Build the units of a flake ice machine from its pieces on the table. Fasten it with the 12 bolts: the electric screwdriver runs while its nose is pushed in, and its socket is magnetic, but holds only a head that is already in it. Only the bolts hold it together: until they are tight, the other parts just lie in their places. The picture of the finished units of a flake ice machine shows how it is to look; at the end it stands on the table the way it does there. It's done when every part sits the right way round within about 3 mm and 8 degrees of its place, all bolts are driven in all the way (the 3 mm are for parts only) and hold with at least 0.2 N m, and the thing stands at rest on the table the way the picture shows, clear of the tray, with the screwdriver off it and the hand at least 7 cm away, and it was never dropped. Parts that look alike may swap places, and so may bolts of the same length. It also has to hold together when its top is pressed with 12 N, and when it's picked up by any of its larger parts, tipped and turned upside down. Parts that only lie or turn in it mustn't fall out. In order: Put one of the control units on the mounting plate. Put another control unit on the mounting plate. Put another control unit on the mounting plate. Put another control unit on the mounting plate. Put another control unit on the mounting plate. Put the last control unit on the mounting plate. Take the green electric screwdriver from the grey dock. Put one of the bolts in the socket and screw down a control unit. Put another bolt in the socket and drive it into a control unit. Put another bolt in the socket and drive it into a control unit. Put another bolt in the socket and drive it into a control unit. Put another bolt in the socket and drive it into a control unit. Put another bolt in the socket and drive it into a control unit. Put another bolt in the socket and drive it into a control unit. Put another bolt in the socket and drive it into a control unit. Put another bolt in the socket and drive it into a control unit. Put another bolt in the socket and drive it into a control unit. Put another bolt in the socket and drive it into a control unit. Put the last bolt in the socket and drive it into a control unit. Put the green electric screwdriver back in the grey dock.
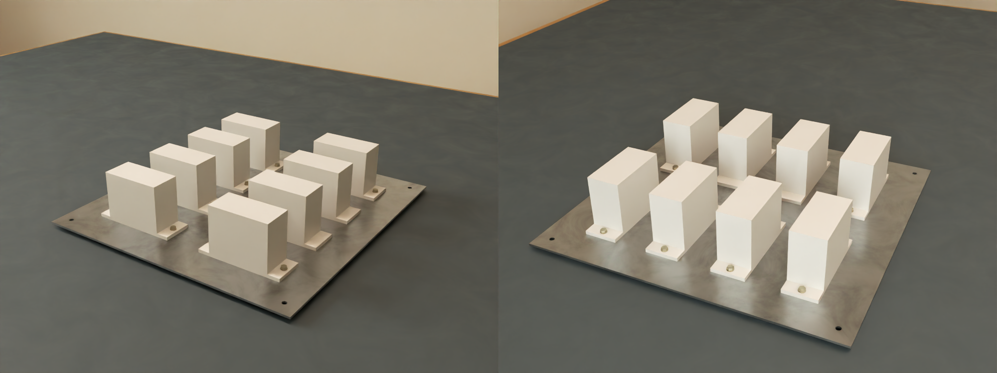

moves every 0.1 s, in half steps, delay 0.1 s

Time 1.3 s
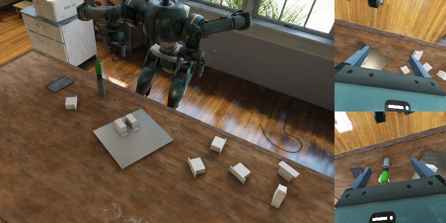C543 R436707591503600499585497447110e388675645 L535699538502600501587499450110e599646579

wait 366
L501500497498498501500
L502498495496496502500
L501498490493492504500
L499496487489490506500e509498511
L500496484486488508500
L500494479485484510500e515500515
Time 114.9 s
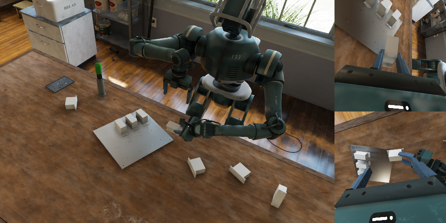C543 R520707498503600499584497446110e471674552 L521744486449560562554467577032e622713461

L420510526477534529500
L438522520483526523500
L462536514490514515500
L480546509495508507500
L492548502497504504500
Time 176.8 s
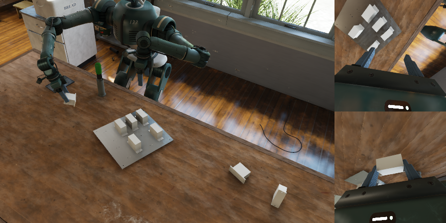C543 R376748540527596492475515596066e349685619 L482704526499600502526499597082e547679543

R529440425463484570500 L562500434
R527438425469484572500 L551500447500500500500
R528436427474486574500 L540500457
R527438433478488572500 L527500471
R525440438481490570500 L517500481
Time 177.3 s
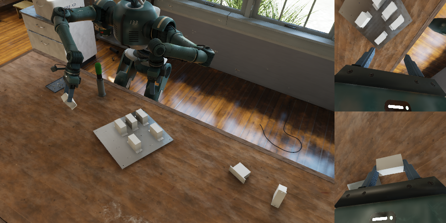C543 R384733521468588464450517585066e365665607 L496704512499600502526498596082e553680548

R521448447486494558500 L509500491
R518456458491496546500
R511468471493498533500e550508479
R507480484495500521500
R503492494499500510500
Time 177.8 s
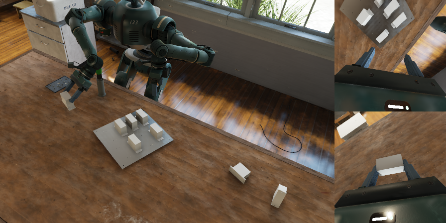C543 R388721509436562455442501582066e387662597 L498704510499600502526499596082e554680548

hold
hold
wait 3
B500501500
B500503500
B500507500
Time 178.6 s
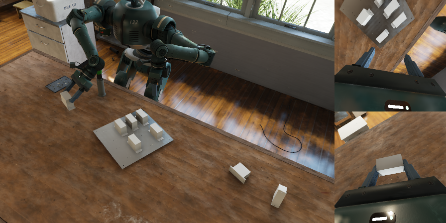C543 R389721509435561454442500582066e389662597 L498704510499600502526499596082e554680548

B500511500
B500516500
B500520500
B500523500
B500526500
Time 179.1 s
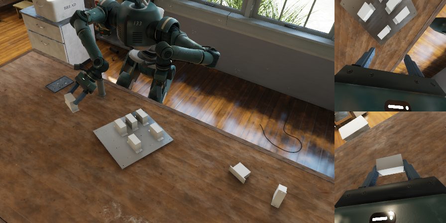C543 R395721505435561454442500582066e395662593 L504704506499600502526499596082e560680545

B500529500
B499532500
B499534500
B500536500
B500537500
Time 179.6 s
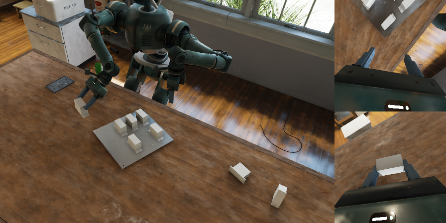C543 R409721497435561454442500582066e408662585 L518704498499600502526499596082e573680537

B500538500
B500539500
B500540500
B499540500
B499539500
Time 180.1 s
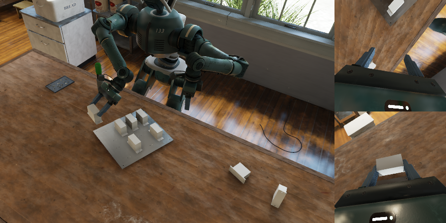C543 R427721486435561454442499582066e426662575 L536704487499600502526499596082e590680526

B500538500
B500537500
B500535500
B500532500
B500530500
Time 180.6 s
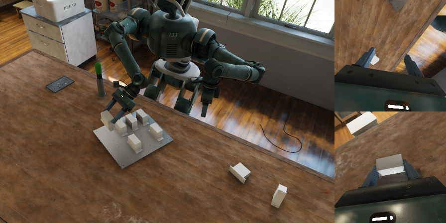C543 R444721476435561454442499582066e443662565 L553704477499600502526499596082e608680516

B500527500
B499524500
B499520500
B500517500
B500513500
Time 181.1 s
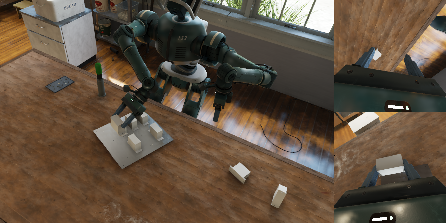C543 R455721470435561454442499582066e455663558 L564704471499600502526499596082e619680509

B500509500
B500505500
hold
hold
hold
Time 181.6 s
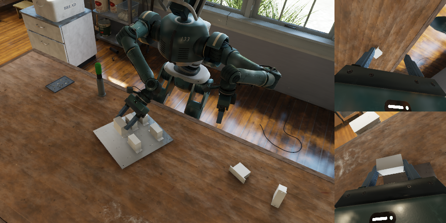C543 R457721468435561454442499582066e458662556 L567704469499600502526499596082e623680507

hold
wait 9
R500502500
R500510500
R500524500e493524495
R500548500
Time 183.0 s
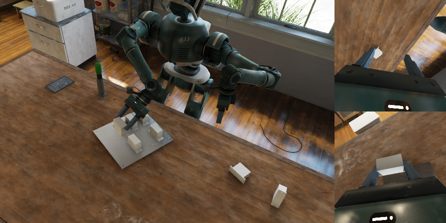C543 R457722468435561454442499582066e458663555 L567704469499600502526499596082e623680507

R500566500e495552491
R502580499e495566491
R502586499
R502580499e499570494
R503572501
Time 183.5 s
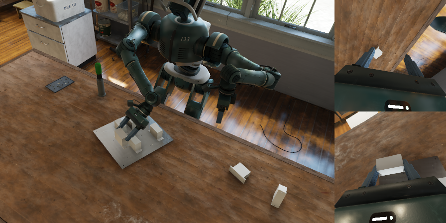C543 R457741467435561455443499582066e457677553 L566704469499600502526499596082e623680507

R499562503
R501552502
R503540501
R502532499
R500522500
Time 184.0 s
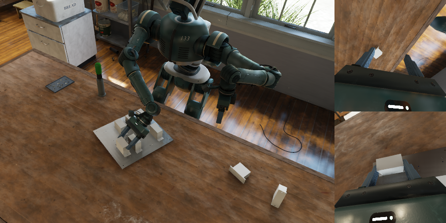C543 R458756468435561454442499582066e459689553 L567704469499600502526499596082e623679507

R500514500
hold
hold
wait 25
R501502502
R501506502
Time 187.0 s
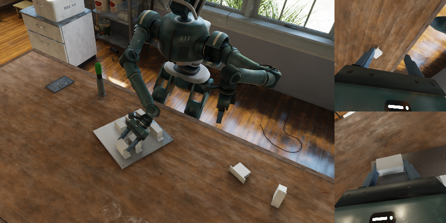C543 R458758468435561454442499582066e460692553 L567704469499600502526499596082e623679507

R501508502
R501508502500498500500
R501506502
R498504501
R500502500
